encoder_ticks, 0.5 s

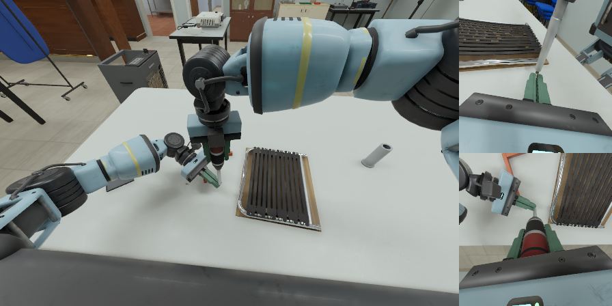R joints 137 2 -102 87 -68 81 68, 452 61 215, -4 -1 -100, 22 -98 0, 37. L joints 85 34 -78 76 134 -74 83, 461 73 47, -45 -80 -40, -87 49 1, 2. Torso joints 392. Base. Head 5 50. Camera 197 7 532, 64 5 -76, 8 -100 0
3602,2073,889,3037,1270,2974,2824,37,3018,2438,1165,2912,3574,1203,2991,2,392,0,0,2048,2103,2613

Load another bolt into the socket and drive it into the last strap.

3603,2069,875,3037,1274,2956,2936,25,3017,2438,1165,2913,3574,1204,2990,0,392,0,0,2048,2103,2613
